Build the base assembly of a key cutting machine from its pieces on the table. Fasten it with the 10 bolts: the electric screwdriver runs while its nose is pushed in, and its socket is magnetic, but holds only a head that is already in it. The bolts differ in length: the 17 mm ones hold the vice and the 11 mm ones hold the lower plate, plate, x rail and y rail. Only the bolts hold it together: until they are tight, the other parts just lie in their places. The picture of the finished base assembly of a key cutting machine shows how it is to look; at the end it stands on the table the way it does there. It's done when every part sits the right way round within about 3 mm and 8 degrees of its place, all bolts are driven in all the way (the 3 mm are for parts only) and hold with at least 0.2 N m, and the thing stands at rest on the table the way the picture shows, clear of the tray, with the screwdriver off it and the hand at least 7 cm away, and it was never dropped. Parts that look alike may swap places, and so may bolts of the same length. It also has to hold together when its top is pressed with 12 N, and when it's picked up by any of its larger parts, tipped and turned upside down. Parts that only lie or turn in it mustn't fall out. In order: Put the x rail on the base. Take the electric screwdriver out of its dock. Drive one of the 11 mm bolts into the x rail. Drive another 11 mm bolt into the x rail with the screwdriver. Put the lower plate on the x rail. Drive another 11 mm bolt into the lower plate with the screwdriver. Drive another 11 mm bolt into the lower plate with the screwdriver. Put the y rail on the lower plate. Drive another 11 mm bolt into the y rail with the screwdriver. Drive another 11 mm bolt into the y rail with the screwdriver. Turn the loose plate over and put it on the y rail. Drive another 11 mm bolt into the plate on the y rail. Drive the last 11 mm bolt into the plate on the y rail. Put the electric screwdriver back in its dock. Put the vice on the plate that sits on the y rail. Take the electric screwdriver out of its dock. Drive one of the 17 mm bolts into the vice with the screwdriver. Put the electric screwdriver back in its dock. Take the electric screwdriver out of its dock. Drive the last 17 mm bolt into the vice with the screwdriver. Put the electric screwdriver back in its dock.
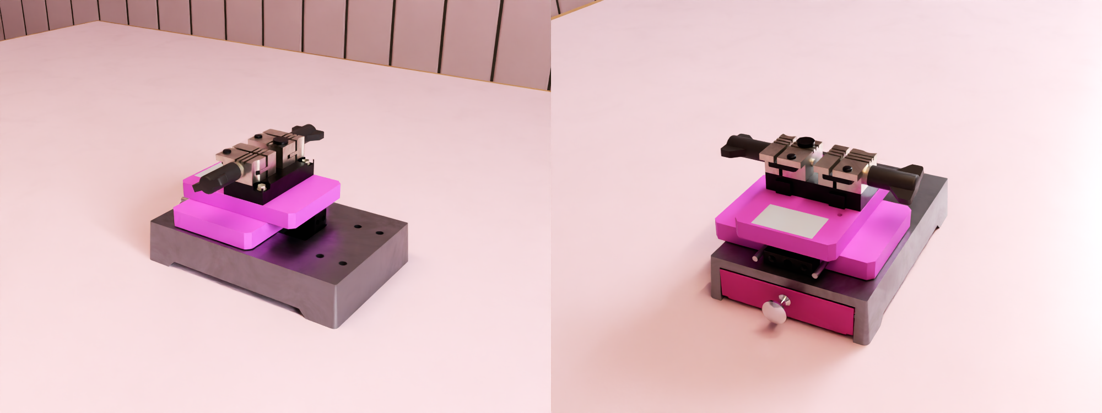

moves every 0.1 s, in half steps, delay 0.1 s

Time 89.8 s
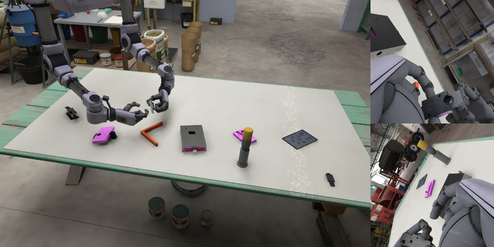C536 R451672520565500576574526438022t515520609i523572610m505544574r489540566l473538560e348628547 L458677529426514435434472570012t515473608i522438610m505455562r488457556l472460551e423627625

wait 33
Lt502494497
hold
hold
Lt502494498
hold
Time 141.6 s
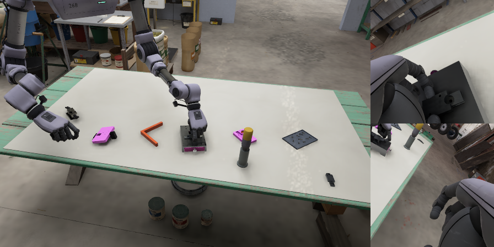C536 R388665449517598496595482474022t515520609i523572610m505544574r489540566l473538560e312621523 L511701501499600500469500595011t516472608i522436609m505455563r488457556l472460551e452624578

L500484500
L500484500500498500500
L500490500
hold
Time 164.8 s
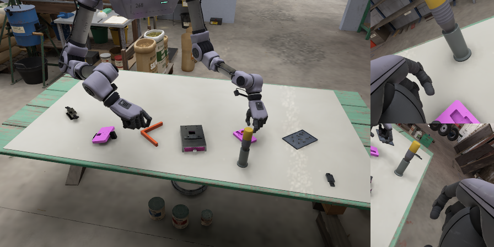C536 R460654455517598496595482474022t515520609i523572610m505544574r489540566l473538560e381619526 L583690506492600498473500596022t516479608i523428610m505457574r489460566l473462560e527624586

B537564500
B537563500
B536562500
B535560500
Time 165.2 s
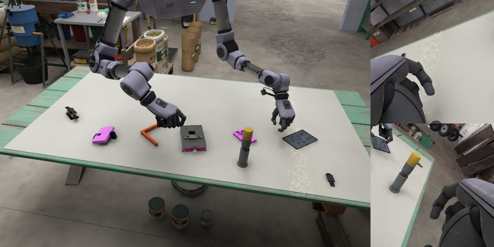C536 R492654457517598496595482474022t515520609i523572610m505544574r489540566l473538560e412619528 L615690509492600498473500596022t516479608i523428610m505457574r489460566l473462560e558624589

L498500500 B533557500
B532555500
B530552500
B527547500
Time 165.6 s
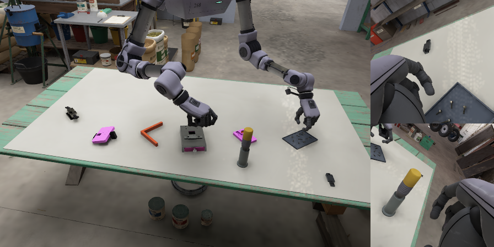C536 R521654460517598496595482474022t515520609i523572610m505544574r489540566l473538560e441619530 L644690511492600498473500596022t516479608i523428610m505457574r489460566l473462560e587624591

B525543500
B522538500
B520535500
B517530500
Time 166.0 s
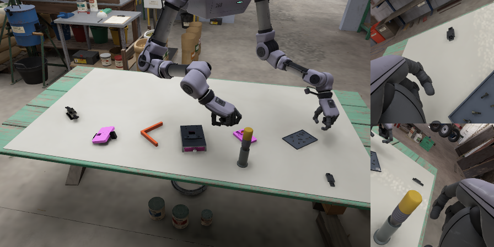C536 R543654461517598496595482474022t515520609i523572610m505544574r489540566l473538560e463619532 L666690513492600498473500596022t516479608i523428610m505457574r489460566l473462560e609624593

B514523500
B511517500
B507512500
B503507500
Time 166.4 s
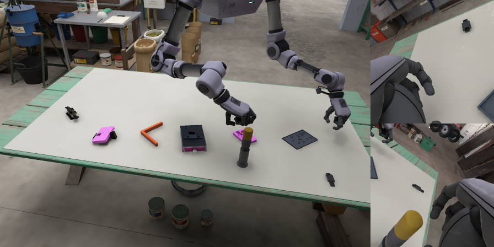C536 R556654462517598496595482474022t515520609i523572610m505544574r489540566l473538560e476619533 L679690513492600498473500596022t516479608i523428610m505457574r489460566l473462560e622624594

hold
hold
hold
hold
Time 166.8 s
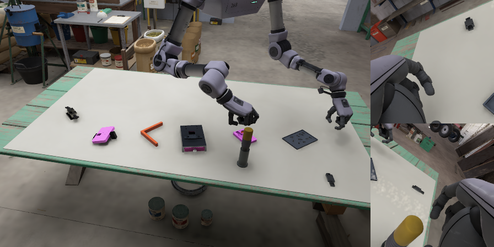C536 R557654463517598496595482474022t515520609i523572610m505544574r489540566l473538560e478619533 L680690514492600498473500596022t516479608i523428610m505457574r489460566l473462560e624624594

hold
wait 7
Rt500499501i500502503m500500502
Rt500494509i501510512m500501516r500499508l500499502
Rt500481515i502523516m500519539r500502529l501499519
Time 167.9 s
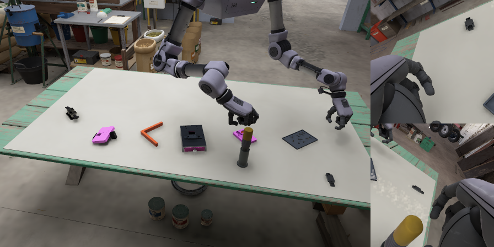C536 R557654463517598496595482474023t515520609i523572610m505544574r489540566l473538560e478619533 L681690514492600498473500596022t516479608i523428610m505457574r489460566l473462560e624624594

Rt500473513i502525511m500543547r498531552l498516542
Rt500476505i502519503m500553533r496558546l490550545
Rm500540512r495558525l487562524
Rt500494499i501505499m500523501r497539504
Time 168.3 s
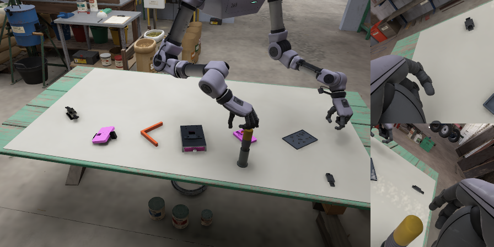C536 R557654463517598496595482474082t515494625i525600626m505581624r487566618l471553603e478619533 L681690514492600498473500596022t516479608i523428610m505457574r489460566l473462560e624624594

Rm500512499l496519495
Rm500507500r499507499l499506498
Rl499504498
Rt500502501m500499500r500501500l500501500
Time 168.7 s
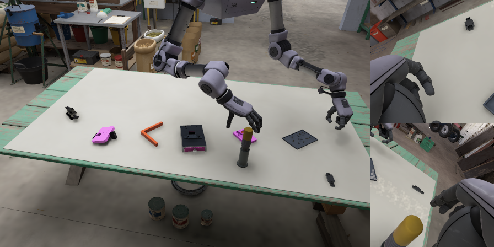C536 R557654463517598496595482474096t515488623i526605625m505605625r484605622l461599605e478619533 L681690514492600498473500596022t516479608i523428610m505457574r489460566l473462560e624624594

R500500502498498500500t500509501i500497501m500495500r500496500l501498501
R503500503497494503500t500512501i499493501m500491500r501492500l501494503
R507500504494488508500t500513501i499490501m500490501r501490500l502493503
R512498506490482510500t500507500i499490500m500489500r501490500l502493503
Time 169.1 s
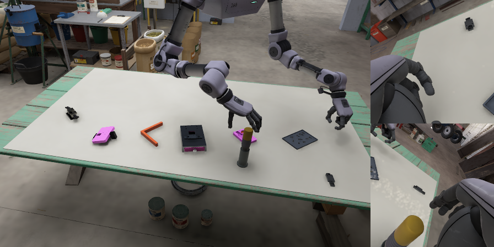C536 R558654463516599494596483477086t515498624i525600626m505599625r484600622l462596606e478620534 L680690514492600498473500596022t516479608i523428610m505457574r489460566l473462560e624624594

R514498509487476513500t500505500i499490500m500490500r501490500l502493503
R517500510483472516500t500504500i500497500m500496500r500496500
R519498510484472518500i500496500m500497500r500496500
R521498510484470520500t500504500i500500499m500499500
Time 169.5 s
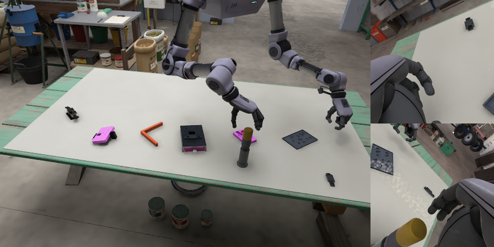C536 R561654465507599486600492496069t515505624i524590626m505589625r485590622l463587610e487623535 L680690514492600498473500596022t516479608i523428610m505457574r489460566l473462560e624624594

R519498510486472520500t501512500i500495500m500497500
R517500510488476517500t501522498i499490500m500494499r500499500
R512500509491482514500t500497500i500499500m500499500
R507500504494486510500
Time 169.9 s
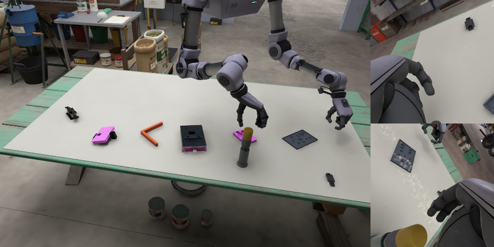C536 R564654466498597476599506516048t516520624i524583626m505585625r486588622l464586610e503627538 L681690514493600498473500596022t516479608i523428610m505457574r489460566l473462560e624624594

R504500501
R502500500499498502500
R500500500500500502500m500501500
hold
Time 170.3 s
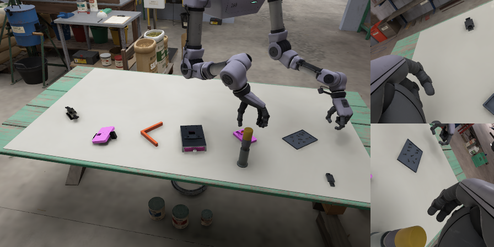C536 R565654467496596474597510520065t515507625i524587625m505587625r486588622l464586610e508628539 L681690514492600498473500596022t516479608i523428610m505457574r489460566l473462560e624624594

hold
hold
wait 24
R500504500
R500512498
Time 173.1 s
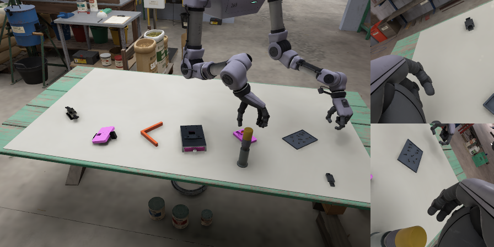C536 R565654467495597474597510520066t515507625i524587625m505587625r486588622l464586610e509628538 L681690514492600498473500596022t516479608i523428610m505457574r489460566l473462560e624624594

R500524498500500498500
R500536498
R499546496501500498500
R499552496
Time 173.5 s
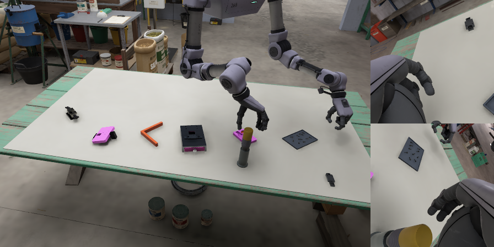C536 R565659466496597474597509520066t515507625i524587625m505587625r486588622l464586610e508628539 L681690514492600498473500596022t516479608i523428610m505457574r489460566l473462560e624624594

R500556498
R500558500
R500554502
R500544502
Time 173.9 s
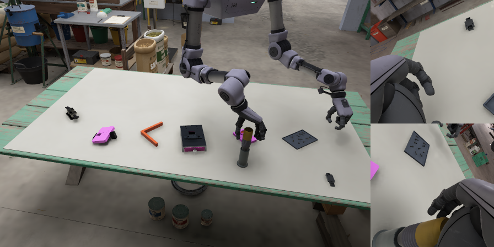C536 R565671466497597475598508520066t515507625i524587625m505587625r486588622l464586610e507628540 L681690514493600498473500596022t516479608i523428610m505457574r489460566l473462560e624624594

R502532501
R502522501
R500510500
hold
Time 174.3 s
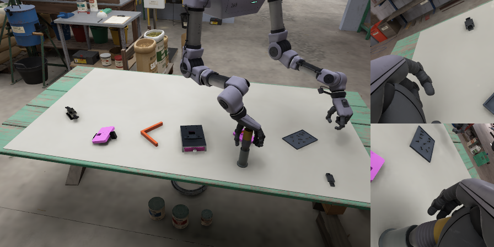C536 R565679466497597475598508520066t515507625i524587625m505587625r486588622l464586610e508628542 L681690514492600498473500596022t516479608i523428610m505457574r489460566l473462560e624624594

hold
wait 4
R502502500
R502504500
R502506500
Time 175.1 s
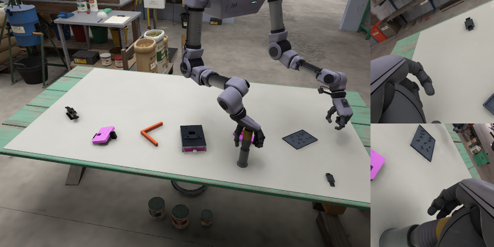C536 R565679466497597475598508520066t515507625i524587625m505587625r486588622l464586610e508628542 L681690514492600498473500596022t516479608i523428610m505457574r489460566l473462560e624624594

R502508500
R504510501
R504510501498500500500
R502508500
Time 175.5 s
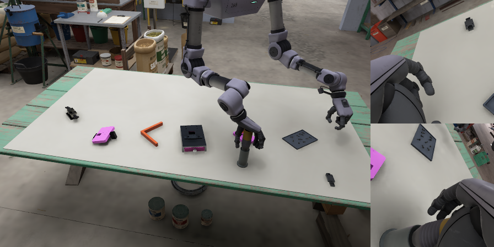C536 R566681466497597475598508520066t515507625i524587625m505587625r486588622l464586610e509628542 L681690514492600498473500596022t516479608i523428610m505457574r489460566l473462560e624624594

R500506500
hold
hold
R498500500
hold
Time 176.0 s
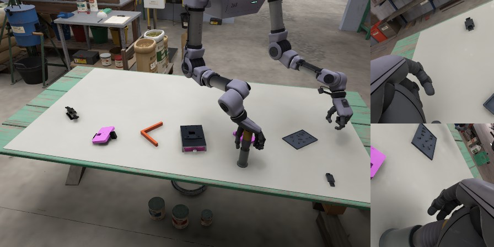C536 R566682466497597474598509520066t515507625i524587625m505587625r486588622l464586610e509628542 L681690514492600498473500596022t516479608i523428610m505457574r489460566l473462560e624624594

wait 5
Rt500501500i500498500m500498500r500499500
Rt500504500i499495500m500495500r500495500l501497500
Rl501497500
Rt500504500i499495500m500495500r500495500l500498499
Rt500504500i500495500m500495500r500495500l500502498
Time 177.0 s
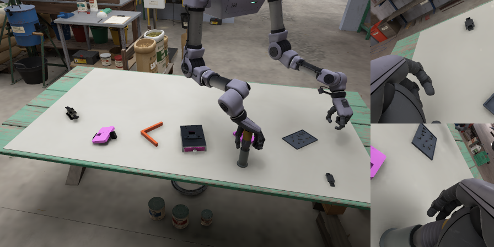C536 R566682466497597474598509520059t515509625i524583625m505583625r486584622l465582611e509628542 L681690514492600498473500596022t516479608i523428610m505457574r489460566l473462560e624624594

Rt500504500i500495500m500495500r500495500
Rt500504500i500495500m500495500r500495500l499506498
Rt500504500i500495500m500495500r500495500l499506499
Rt500504500i500495500m500495500r500495500
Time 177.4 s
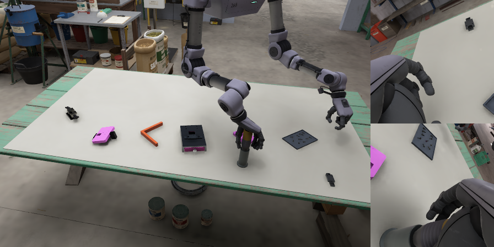C536 R566682466497597474598509520049t515514625i523577625m505578625r486578622l464584609e509628542 L681690514492600498473500596022t516479608i523428610m505457574r489460566l473462560e624624594

Rt500504500i500495500m500495500r500495500
Rt500504500i500495500m500495500r500495500
Rt500504500i500495500m500495500r500495500
Rt500499500i500495500m500495500r500495500
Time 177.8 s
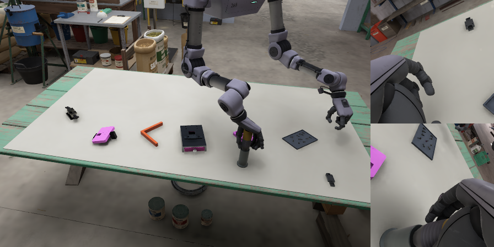C536 R566682466497597474598509520038t515518625i523571625m505571625r487572622l463588609e509628542 L681690514492600498473500596022t516479608i523428610m505457574r489460566l473462560e624624594

Rt500499500i500495500m500495500r500494500
Ri500495500m500495500r500494500
Ri500495500m500495500r500494500
Ri500495500m500495500r501494500
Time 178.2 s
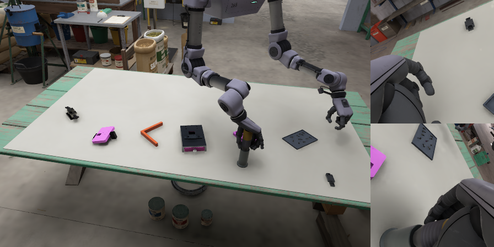C536 R566682466497597474598509520033t515517625i522565625m505565625r488565622l463588609e509628542 L681690514492600498473500596022t516479608i523428610m505457574r489460566l473462560e624624594

Ri500500499m500495500r501494500
Rt500508499i500496499m500498499r500495500l500499500
Rt502525494i499488496m500495497l500498501
Rt503539487i498480493m500491495l500497501
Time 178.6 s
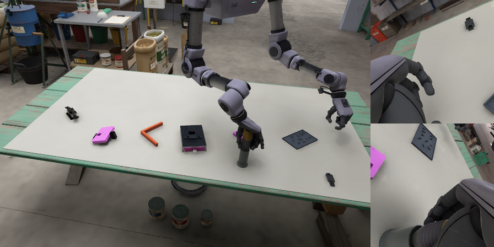C536 R566682466497597474598509520030t515517625i522564625m505562626r488558622l463588609e509628542 L681690514492600498473500596022t516479608i523428610m505457574r489460566l473462560e624624594

Rt504541484i498477490m500488494
Rt505541484i498476490m500487494r500499500l500499500
Rr500498500
hold
Ri498475490l500499500
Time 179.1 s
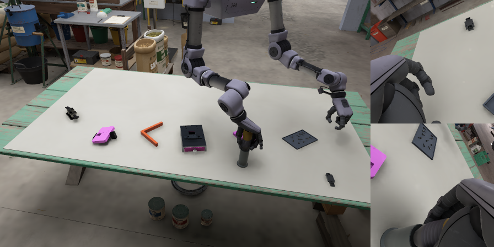C536 R565682466497597474598509520026t514522624i522563625m505562625r488556622l464585610e509628542 L680690514492600498473500596022t516479608i523428610m505457574r489460566l473462560e624624594

Rl500499500
hold
hold
Rt506540484l500499500
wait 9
Rt506540484
R502496500m500487495
R502490500
R500478500
R500462500m500487494
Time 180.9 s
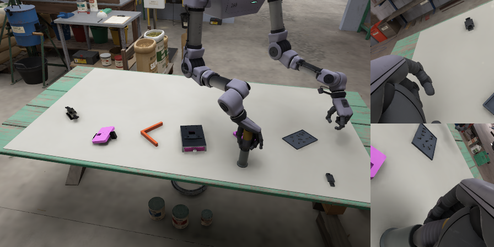C536 R566681466497597474598509520026t515522624i522563626m505562626r489555622l464583610e509628542 L680690514492600498473500596022t516479608i523428610m505457574r489460566l473462560e624625594

R500446500
R501434498
R504428499
R504424499
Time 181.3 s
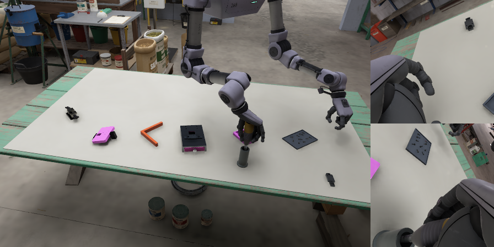C536 R566671466497597474598509520026t515522624i522563626m505562626r489555622l464583610e508628542 L681690514492600498473500596022t516479608i523428610m505457574r489460566l473462560e624624594

R502432500
R500442500
R500458500
R500474498
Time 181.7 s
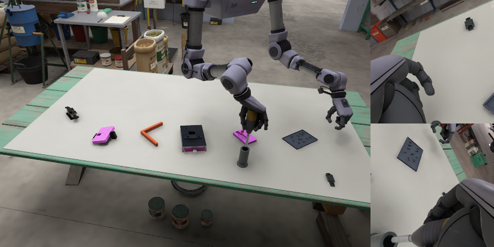C536 R566656466497596474598509520026t515522624i522563626m505562626r489555622l464583610e509628539 L681690514492600498473500596022t516479608i523428610m505457574r489460566l473462560e624624594

R500488498
hold
hold
hold
hold
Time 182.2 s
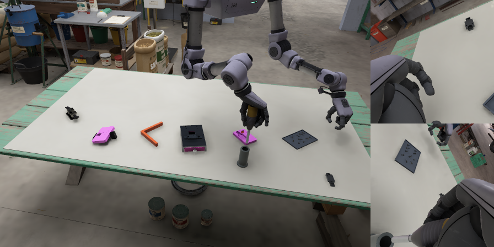C536 R566653466497597474598509520026t515522624i522563626m505562626r489555622l464583610e509628538 L681690514492600498473500596022t516479608i523428610m505457574r489460566l473462560e624624594

hold
hold
hold
hold
hold
hold
hold
hold
hold
Ri498474489
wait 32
Rm500486494
hold
hold
hold
hold
hold
hold
hold
hold
hold
hold
hold
hold
hold
hold
hold
Rt506540485
hold
hold
hold
hold
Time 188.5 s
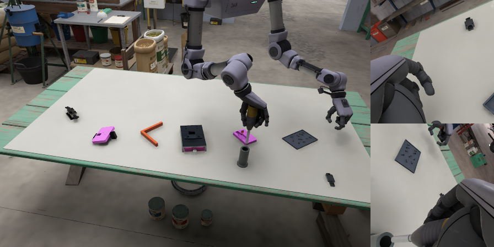C536 R566653466497597474598509520026t516522624i522563626m505561626r489555622l464583610e509628538 L681690514492600498473500596022t516479608i523428610m505457574r489460566l473462560e624624594

hold
Rt504540485
hold
hold
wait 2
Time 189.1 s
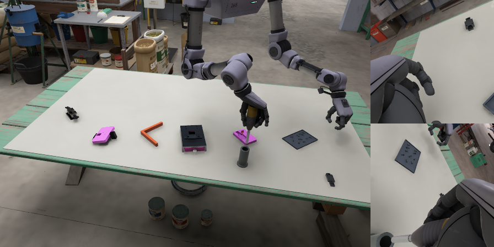C536 R566653466497597474598509520026t515522624i522563626m505561626r489555622l464583610e509628538 L681690514492600498473500596022t516479608i523428610m505457574r489460566l473462560e624624594

hold
hold
hold
hold
hold
hold
hold
hold
hold
hold
hold
hold
hold
Rm500486493
hold
hold
hold
hold
hold
hold
hold
Rt504539485
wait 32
R502498501 L498500500t500497500i500502500
R507496504501494496500 L492504500500504500500t500494500i500506500
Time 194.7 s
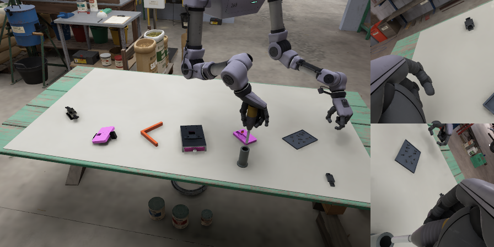C536 R566653466497597474598509520026t515521624i522563626m505561626r489555622l464583610e509628538 L681690514492600498473500596022t516479608i523428610m505457574r489460566l473462560e624624594

R516492509500488492500 L483508498500510498500t500491500i499509500
R528490516499478486500 L470512495499516496500t500490500i499511500
R540490524497466480500 L457516493501524496500i500505500
R548488528496458474500 L447522492501530494500i500505500
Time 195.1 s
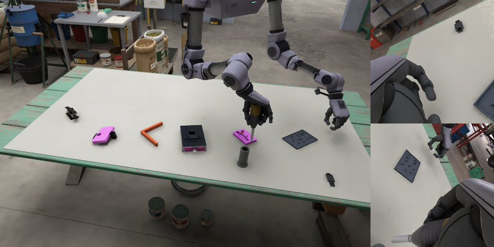C536 R571652469508596474595501533026t515522624i522563626m505561626r489555622l464583610e509628538 L676692513494600499482500598007t516469609i522438610m505457574r489460566l473462560e622625594

R552486529496456472500 L442522489501532494500t500501500i500501499
R549486528494458475500 L445522492501530496500t500501498i499509496m500500499r500500499l500500499
R545488525493464477500 L456518496501524496500t502491494i499515491m500500497r500500497l500500497
R533492519494474483500 L469514497501518498500t503481489i499520487
